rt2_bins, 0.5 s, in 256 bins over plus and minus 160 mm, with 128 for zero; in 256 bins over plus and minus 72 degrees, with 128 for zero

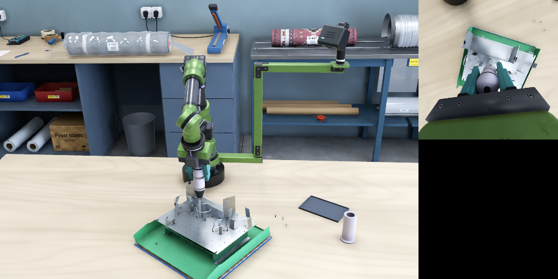R 367 46 225, -31 5 -95, 14 99 0, 38. Camera 1553 246 907, -90 -13 -42, -12 99 -4

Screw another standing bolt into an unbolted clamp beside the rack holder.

0 128 128 128 128 128 128 178
